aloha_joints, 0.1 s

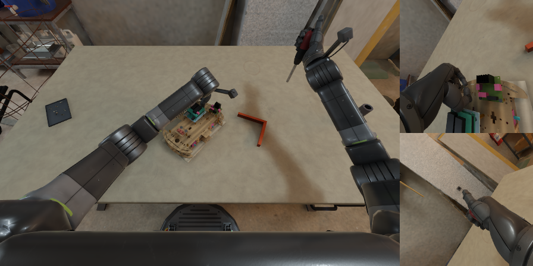R joints 41 43 -26 89 0 -27 139, 693 -338 301, 82 57 0, 57 -82 0, 0, tips 62 97 79, 21 43 82, 5 39 77, -11 39 76, -31 56 80. L joints 55 1 -54 72 13 -84 37, 577 -15 52, -4 18 -98, -98 18 7, 0, tips 18 -37 106, 18 -57 108, 6 -44 74, -10 -40 66, -21 -39 60. Torso joints 273. Base. Head 0 55. Camera 92 -2 588, 53 0 -85, 0 -100 0
[0.957, 0.017, -0.949, 1.263, 0.234, -1.463, 0.640, 0.00, 0.018, -0.037, 0.106, 0.018, -0.057, 0.108, 0.006, -0.044, 0.074, -0.010, -0.040, 0.066, -0.021, -0.039, 0.060, 0.710, 0.749, -0.449, 1.556, -0.008, -0.477, 2.424, 0.00, 0.062, 0.097, 0.079, 0.021, 0.043, 0.082, 0.005, 0.039, 0.077, -0.011, 0.039, 0.076, -0.031, 0.056, 0.080, 0.273, 0.000, 0.000, 0.000, 0.001, 0.959]

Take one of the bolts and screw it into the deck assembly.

[0.953, 0.020, -0.950, 1.268, 0.234, -1.467, 0.641, 0.00, 0.018, -0.036, 0.106, 0.018, -0.058, 0.108, 0.006, -0.044, 0.074, -0.010, -0.040, 0.066, -0.021, -0.039, 0.059, 0.714, 0.753, -0.455, 1.557, -0.002, -0.482, 2.421, 0.00, 0.059, 0.099, 0.078, 0.021, 0.042, 0.081, 0.005, 0.039, 0.076, -0.011, 0.038, 0.075, -0.030, 0.057, 0.081, 0.273, 0.000, 0.000, 0.000, 0.001, 0.959]
